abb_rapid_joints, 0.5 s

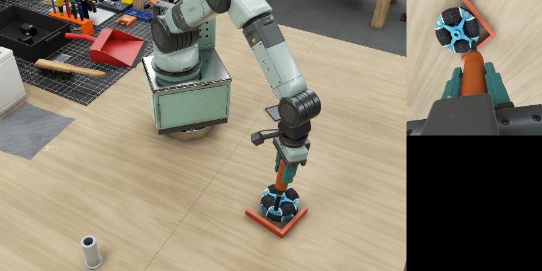R joints -16 43 4 89 -4 51 -69, 503 138 209, -4 -3 -100, 100 1 -4, 33. Camera 1254 -290 1082, -72 20 -66, 27 96 0
MoveAbsJ [-16.2,43.0,3.7,89.4,-4.2,50.6,-68.8], vmax, fine, tool0;
g_MoveTo 33.1;

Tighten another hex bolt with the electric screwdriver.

MoveAbsJ [-16.3,43.0,3.7,89.7,-4.3,50.0,-68.7], vmax, fine, tool0;
g_MoveTo 23.4;
